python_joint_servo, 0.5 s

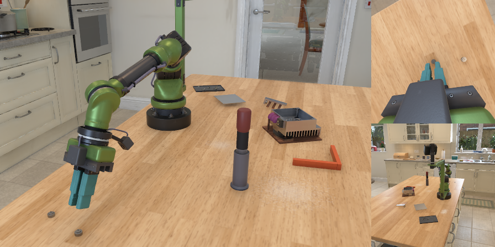R joints 61 65 -51 56 29 60 -14, 59 -653 74, -9 -40 -91, -97 24 -1, 12. Camera 464 -1164 485, -30 88 -36, 95 32 0
arm.servo_j([1.059, 1.142, -0.883, 0.974, 0.509, 1.055, -0.240])
arm.gripper.move(0.012)

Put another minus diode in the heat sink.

arm.servo_j([1.085, 1.294, -1.015, 0.845, 0.670, 1.095, -0.246])
